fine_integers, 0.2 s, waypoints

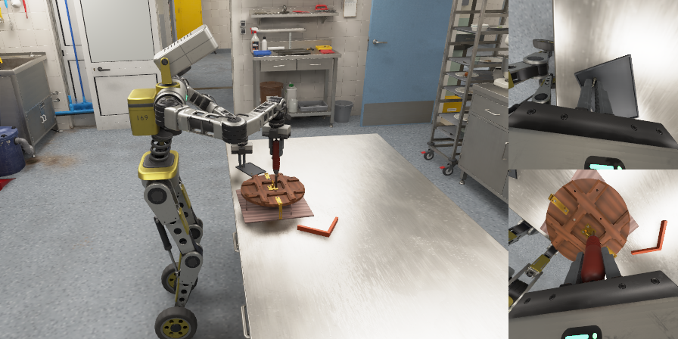R 479 -173 250, 0 0 -100, 87 -50 0, 31. L 362 229 20, 0 0 -100, 100 -5 0, 8. Base. Camera 214 -1779 926, 10 90 -42, 99 -11 -1
47853,-17290,25045,27185,15736,35,3097,36187,22941,1960,-22776,-21617,-9,818,0,0,0

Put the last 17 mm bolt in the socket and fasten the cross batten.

47811,-17297,24623,27211,15762,38,0,36188,22940,1560,-22757,-21620,-17,909,0,1,0
